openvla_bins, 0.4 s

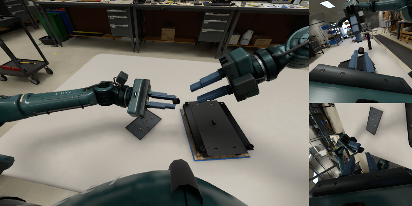R 117 -27 338, -80 37 47, 58 65 49, 34. L 51 -3 378, 99 12 -12, -15 94 -32, 16. Base. Head 10 45. Camera 1255, 0 -71 -71

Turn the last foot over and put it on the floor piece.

116 134 135 128 128 128 78 128 129 127 78 123 133 19 128 128 128 128 128
